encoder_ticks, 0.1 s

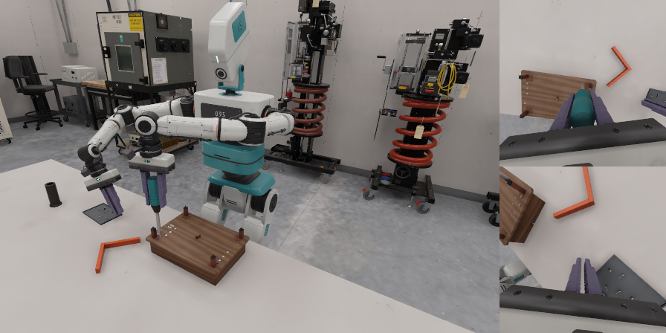R joints 75 59 -93 84 -72 66 -9, 482 -282 51, -2 41 -91, 43 -82 -38, 8. L joints 97 6 -90 63 -84 94 71, 542 17 221, 1 0 -100, 26 -97 1, 37. Torso joints 353. Base. Camera 1070 628 687, -81 -42 -40, -48 88 4
2903,2720,995,3003,1234,2802,1951,8,3154,2121,1025,2759,1087,3116,2858,37,353,0,0,2048

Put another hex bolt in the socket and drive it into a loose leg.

2952,2694,941,2989,1115,2843,2171,9,3144,2102,1020,2744,1080,3104,2862,0,357,0,0,2048
